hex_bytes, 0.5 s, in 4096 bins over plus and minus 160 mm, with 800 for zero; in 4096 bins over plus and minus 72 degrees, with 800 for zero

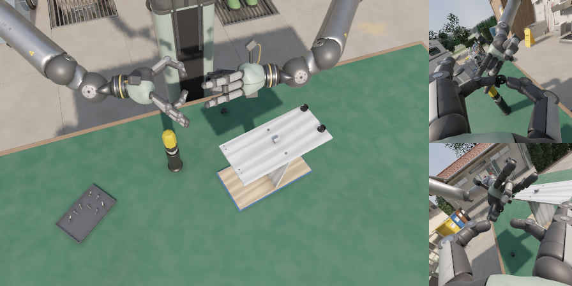R -58 594 504, 100 0 8, 7 47 -88, 30, tips 0 -25 129, 23 99 133, 0 23 131, -23 103 129. L -10 593 509, -99 5 -11, -7 48 87, 16, tips 0 18 128, 23 -82 143, 0 -15 130, -23 -87 141. Base. Camera 1634, 2 87 49, 100 -2 0

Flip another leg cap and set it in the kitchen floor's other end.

7DD7ED7C18027D57D7C2880080080080080080080080080080080080074B7697E17697A687CFD6800800800800800800800800800800800800800800800
